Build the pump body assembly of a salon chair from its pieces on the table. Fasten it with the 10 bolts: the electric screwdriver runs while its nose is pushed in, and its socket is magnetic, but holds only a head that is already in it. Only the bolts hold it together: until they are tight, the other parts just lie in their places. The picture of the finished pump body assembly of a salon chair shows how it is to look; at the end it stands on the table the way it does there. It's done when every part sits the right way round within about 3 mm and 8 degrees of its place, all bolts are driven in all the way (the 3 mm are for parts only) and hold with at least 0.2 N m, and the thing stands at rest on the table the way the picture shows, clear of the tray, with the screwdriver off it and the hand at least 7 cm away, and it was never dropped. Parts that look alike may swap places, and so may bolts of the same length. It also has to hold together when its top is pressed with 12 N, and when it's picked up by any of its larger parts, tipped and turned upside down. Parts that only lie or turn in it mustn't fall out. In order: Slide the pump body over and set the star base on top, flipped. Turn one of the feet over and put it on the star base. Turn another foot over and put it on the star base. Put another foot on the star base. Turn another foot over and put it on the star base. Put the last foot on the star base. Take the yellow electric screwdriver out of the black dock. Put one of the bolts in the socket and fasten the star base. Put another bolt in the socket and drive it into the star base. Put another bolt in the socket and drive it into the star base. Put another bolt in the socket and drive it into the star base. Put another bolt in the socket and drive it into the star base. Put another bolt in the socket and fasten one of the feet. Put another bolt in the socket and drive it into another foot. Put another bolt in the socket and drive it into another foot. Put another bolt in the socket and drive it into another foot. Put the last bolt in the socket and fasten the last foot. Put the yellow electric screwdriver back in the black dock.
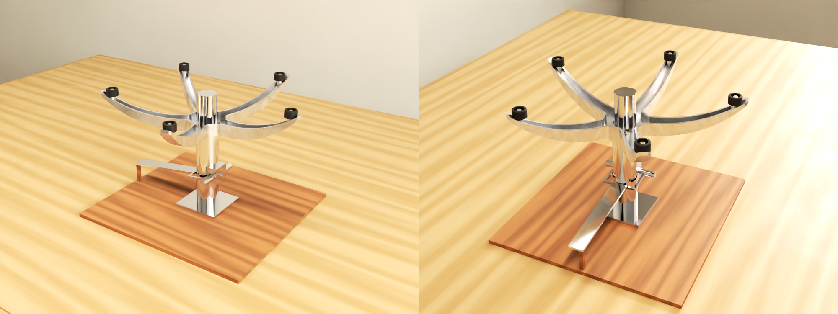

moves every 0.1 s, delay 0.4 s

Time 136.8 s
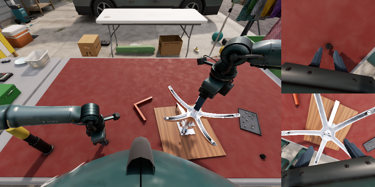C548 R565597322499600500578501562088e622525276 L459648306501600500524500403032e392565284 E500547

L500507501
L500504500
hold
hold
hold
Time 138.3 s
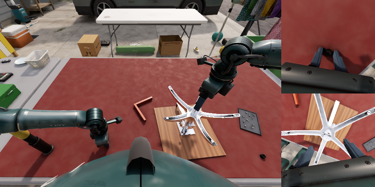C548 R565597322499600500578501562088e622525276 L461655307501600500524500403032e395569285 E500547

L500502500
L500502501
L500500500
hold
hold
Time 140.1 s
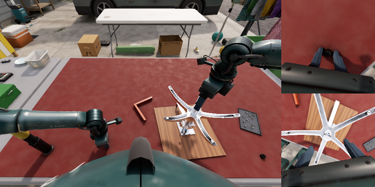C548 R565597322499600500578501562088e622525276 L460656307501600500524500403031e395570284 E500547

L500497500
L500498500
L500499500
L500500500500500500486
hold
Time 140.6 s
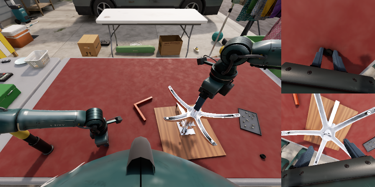C548 R565597322499600500578501562088e622525276 L460654307501600500524500403028e395569285 E500547

hold
hold
hold
hold
hold
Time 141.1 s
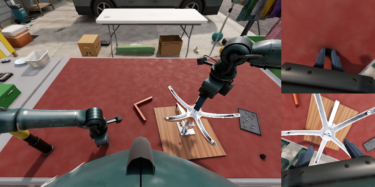C548 R565597322499600500578501562088e622525276 L460654307501600500524500403018e395569285 E500547

hold
L500499500
L500498500
L501495501
L502489501500500498500
L504483501500501495500
L509476503500502491500
L514470505500502487500
L520465508501503481500
L524460510501504476500
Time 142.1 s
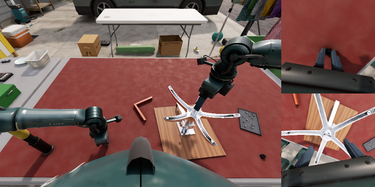C548 R565597322499600500578501562088e622525276 L461652307502600500524499403018e394568284 E500547

L527456512501504472500
L528454512502504471500
L529453513502504470500
L530452513503504470500
L529453513503504470500
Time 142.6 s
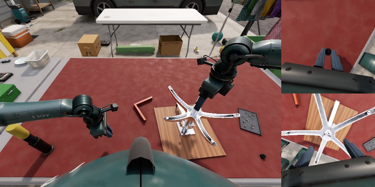C548 R565597322499600500578501562088e622525276 L469635310529596500519494402018e388562280 E500547

L527454512503503470500
L525453512504503470500
L524452511504502470500
L523453510504502471500
L522456508504502472500e513525500
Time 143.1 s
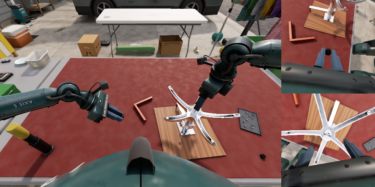C548 R565597322499600500578501562088e622525276 L484610317574568499507491401018e383562274 E500547

L518462507504501476500
L515468506503501481500
L510477504502501487500
L505485502501500491500
L502492501
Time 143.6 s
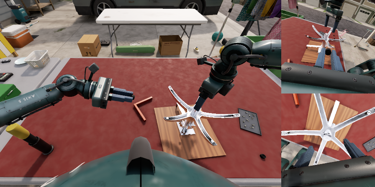C548 R565597322499600500578501562088e622525276 L496585322598521499500497400018e387572273 E500547

hold
hold
hold
hold
hold
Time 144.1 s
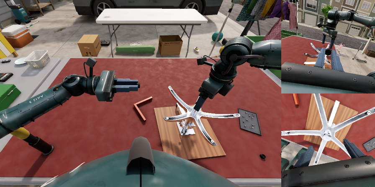C548 R565597322499600500578501562088e622525276 L501574325600499499499500400018e392579273 E500547

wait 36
B500497500
B500492500
B500487500
B500483500
B500479500
B500475500
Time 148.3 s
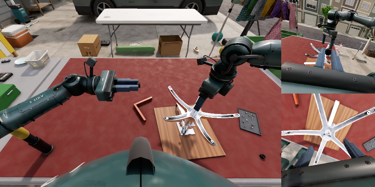C548 R565597322499600500578501562088e622525276 L501574325600499499499500400018e392579273 E500547

B501471500
B501468500
B500466500
B500464500
B500462500
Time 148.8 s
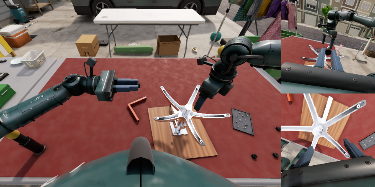C548 R565597322499600500578501562088e621525276 L501574325600499499499500400018e390579273 E500547

B500461500
B500462500
B501462499
B501463499
B500464500
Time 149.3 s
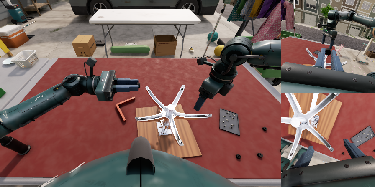C548 R565597322499600500578501562088e620525276 L501574325600499499499500400018e390579273 E500547

B500466500
B500469500
B501472500
B500476500
B500481500
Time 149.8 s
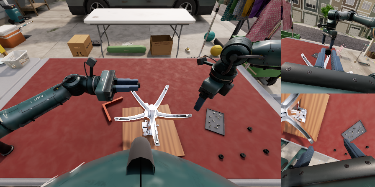C548 R565597322499600500578501562088e620525275 L501574325600499499499500400018e390579273 E500547

B500485500
B500489500
B500494500
hold
hold
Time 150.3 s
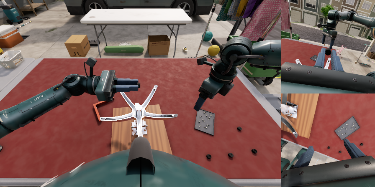C548 R565597322499600500578501562088e621525276 L501574325600499499499501400018e391579273 E500547

hold
hold
hold
hold
hold
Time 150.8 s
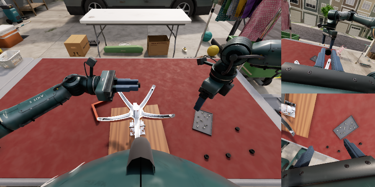C548 R565597322499600500578501562088e622525276 L501574325600499499499500400018e392579273 E500547

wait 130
R498499500500501501460
R495498501500502504460
R490497501499504509460
R483495500498506515460
R475493500498508520462
R468490501497511526500
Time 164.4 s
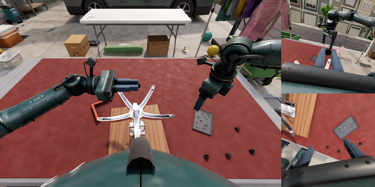C548 R565597322498600500578502562086e622525276 L501574325600499499499500400018e392579273 E500547

R463488502495512530500
R459486503493513533500
R458484502492512535500
R459482502491512535500
R461481501489510534500
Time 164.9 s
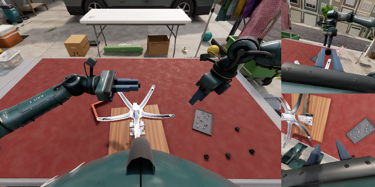C548 R554594323469595499581528551041e625529272 L501574325600499499499500400018e392579273 E500547

R462481501488509534500e498523503
R463481502487507534500
R464482502488506532500
R466485501489505529500
R470488501491503523500
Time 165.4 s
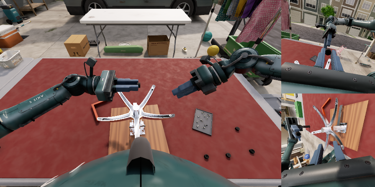C548 R533585324420560498557577527030e627539270 L501574325600499499499500400018e392579273 E500547

R474491501493502517500
R479493501496501511500
R485496500498500506500
R491498499499500502500
R496499499
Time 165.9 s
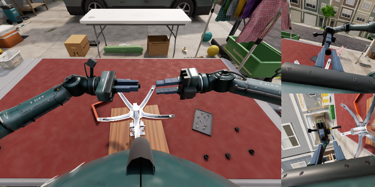C548 R515577325401511500511599504030e623555274 L501575325600499499499500400018e392579273 E500547

hold
hold
hold
hold
hold
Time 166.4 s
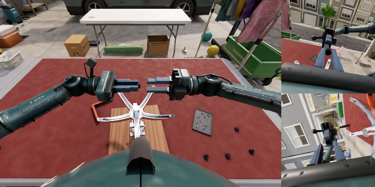C548 R508575325400500501500600500030e620560277 L501575325600499499499500400018e392579273 E500547

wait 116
R499500500
R497500500
R494500500
R490500499
R488499499500500500496
R488499499
R490500500e495499507
R493501500
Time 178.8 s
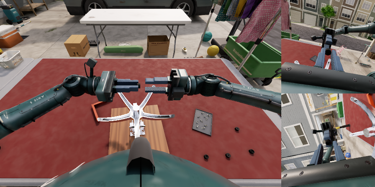C548 R506575325400500501500600500030e619561278 L501575325600499499499500400018e392579273 E500547

hold
hold
R500500499500500500488
hold
hold
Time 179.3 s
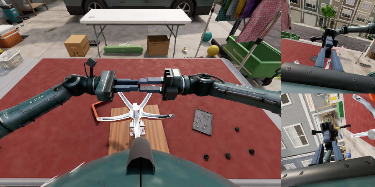C548 R501575325400500501500600500026e616561281 L501575325600499499499500400018e392579273 E500547

hold
hold
R500500500500500500496
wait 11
L500500500500500500515
L500500500500500500512
hold
hold
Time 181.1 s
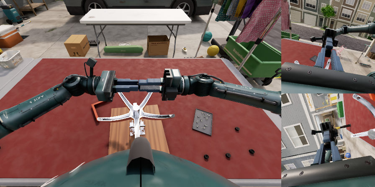C548 R501575325400500501500600500018e616561281 L501575325600499499499500400018e392579273 E500547

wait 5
R502500500 L499500500
R504500500 L496500499
R508501499501500499500 L492500499
R511503499502500496500 L487501500498500501500
R515505498505499491500 L480502501495499503500
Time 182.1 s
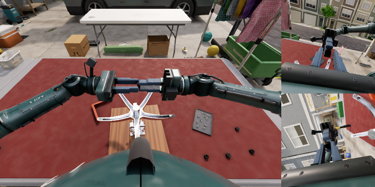C548 R501575325400500501500600500018e616561281 L501575325600499499499500400030e392579273 E500547

R517507496508498486500 L473503501490499505500
R518511494512496481500 L467503499484498508500
R518514493515495475500 L463505498478497511500
R519516493516493471500 L458506497472495514500
R521518493517492469500 L454508496468494516500
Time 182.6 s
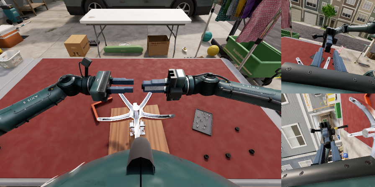C548 R506576324400506501506600504018e619557279 L495575325600501499499497400030e388577270 E500547

R523519492517489468500 L451508498466491517500
R523518492516487467500e489454506 L450508500465489517500
R524517492514486467500 L450507500466487517500
R523516492512485467500 L452507499467485517500
R525515493510483468500 L452507499469483517500
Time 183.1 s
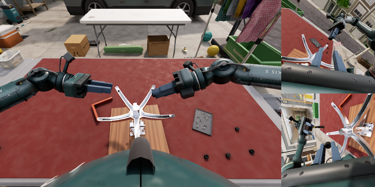C548 R516583320413550498547583531018e622538278 L475578323597523501511457410030e377562262 E500547

R526514493508481468500e476476514 L452507499471482517500
R524513494506483471500 L457505499475483515500
R521513494505485474500e477487515 L464504499479485513500
R516513495503488480500e483497515 L474503499484489510500
R510512496501491486500 L483502499490492507500
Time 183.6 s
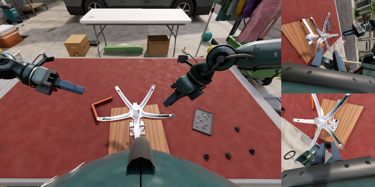C548 R528592316456590498569535563018e614516282 L449581323585553501548424456030e371549254 E500547

R505510498501495492500 L491501499495495504500
R502507499501498496500
R500504499 L499500500
hold
hold
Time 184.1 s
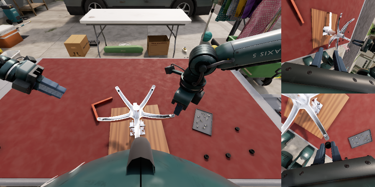C548 R538599313497600499559503581018e604512289 L432584323572570499570428496030e370546251 E500547

hold
hold
R500500500
hold
hold
hold
